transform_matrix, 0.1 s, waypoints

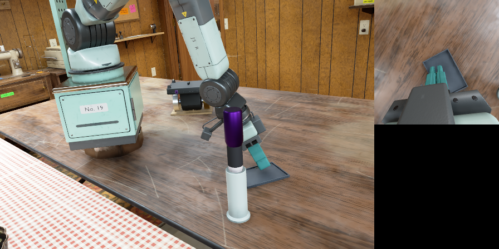R 423 -277 28, 42 -2 -91, -5 -100 1, 6. Camera 243 -975 408, 0 94 -35, 99 -4 -10
matrix: 0.907 -0.047 0.418 0.423 -0.040 -0.999 -0.024 -0.277 0.419 0.005 -0.908 0.028; gripper: 0.006

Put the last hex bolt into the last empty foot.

matrix: 0.907 0.055 0.418 0.421 0.052 -0.998 0.020 -0.277 0.419 0.003 -0.908 0.028; gripper: 0.000
